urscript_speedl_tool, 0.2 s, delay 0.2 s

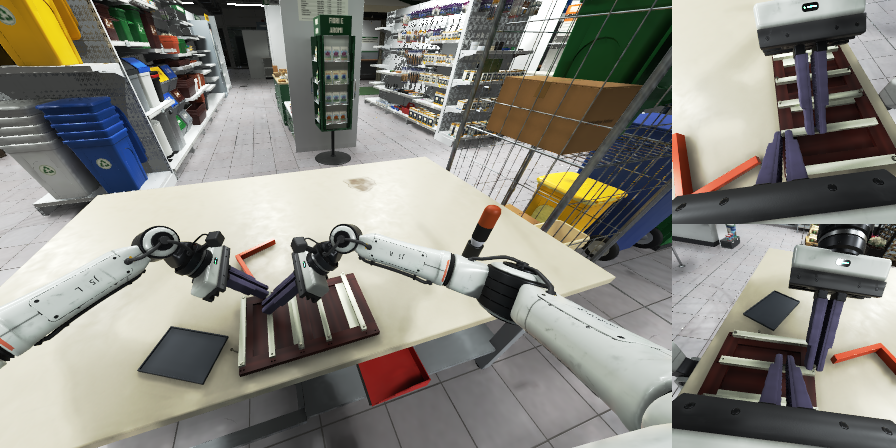R -163 493 309, -72 66 -21, -28 0 96, 7. L -193 500 357, 57 80 17, 28 0 -96, 6. Base. Head -16 38. Camera 531, 0 61 79, 100 0 0

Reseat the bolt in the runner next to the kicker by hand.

speedl(in_tool([0.000, 0.000, 0.000, 0.00, 0.00, 0.00]), a=5) # right
rq_move(238) # right
speedl(in_tool([0.000, 0.000, 0.000, 0.00, 0.00, 0.00]), a=5) # left
rq_move(255) # left
set_base([0.000, 0.000, 0.00])
set_head([0.00, 0.00])
